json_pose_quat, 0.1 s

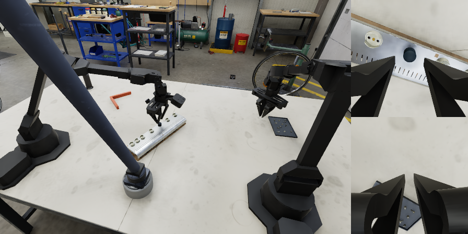R 433 -433 87, 0 -2 -100, 72 69 -2, 10. L 284 15 78, 0 -1 -100, 99 -14 1, 34. Camera -310 -211 571, 77 20 -60, 26 -97 1
{"right": {"position": [0.433, -0.433, 0.087], "rotation": [0.004, 0.392, 0.920, -0.011], "gripper": 0.010}, "left": {"position": [0.284, 0.015, 0.078], "rotation": [0.007, 0.754, 0.657, -0.003], "gripper": 0.034}}

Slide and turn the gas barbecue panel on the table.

{"right": {"position": [0.437, -0.477, 0.085], "rotation": [0.010, 0.412, 0.911, -0.008], "gripper": 0.012}, "left": {"rotation": [0.007, 0.754, 0.656, -0.003]}}
